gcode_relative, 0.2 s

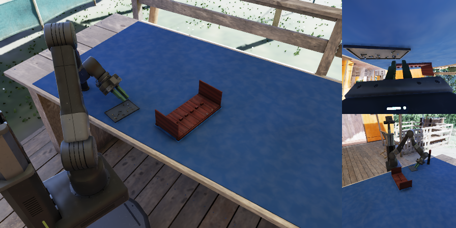R 401 269 43, 32 -73 -61, 92 40 1, 16. Base. Camera -75 -755 958, 44 59 -68, 79 -61 -2

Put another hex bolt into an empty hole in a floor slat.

G91 G1 X-0.5 Y0.4 Z-1.4
